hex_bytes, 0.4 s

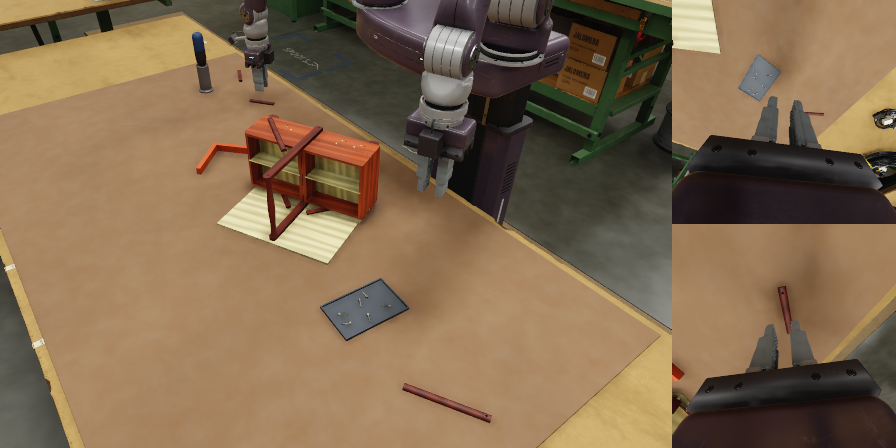R -237 736 1560, 0 100 0, 30 0 95, 21. L 157 509 707, 0 100 0, 85 0 -52, 20. Base. Camera 802, 0 64 77, 100 0 0

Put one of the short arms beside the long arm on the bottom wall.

81A81387B800800800C56800800800800800800C8C800800800
